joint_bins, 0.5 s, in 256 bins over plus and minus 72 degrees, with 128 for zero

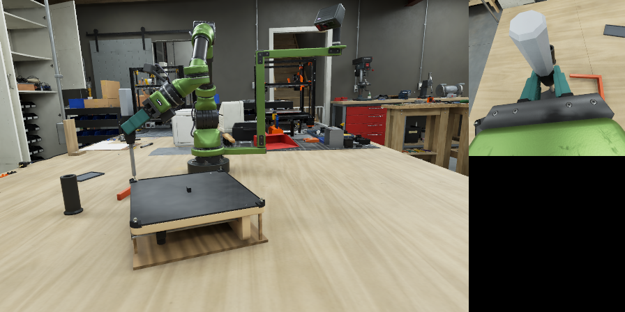R joints -16 16 -13 109 -81 81 -86, 395 -147 230, 7 -82 -57, -100 -9 1, 28. Camera 1141 149 301, -98 -4 -20, -3 100 -3

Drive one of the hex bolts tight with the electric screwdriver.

128 128 128 129 128 127 129 1
